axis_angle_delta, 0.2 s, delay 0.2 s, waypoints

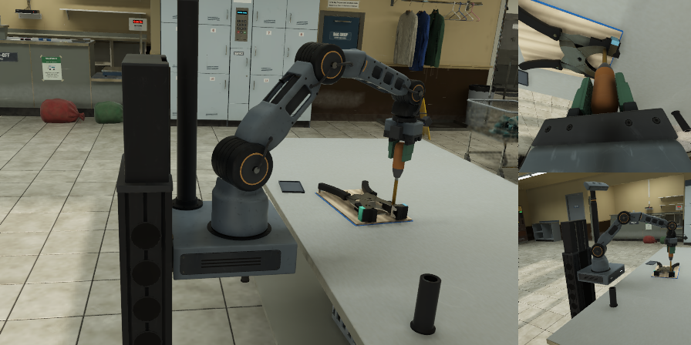R 564 194 198, 1 0 -100, 54 -84 0, 34. Base. Camera -151 -1150 567, 20 93 -29, 98 -20 5

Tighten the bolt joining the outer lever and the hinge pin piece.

position: 0.0 0.0 0.6; rotation: 0.28 0.08 -0.96 0.3; gripper: 2.4
base: 0.0 0.0 0.0
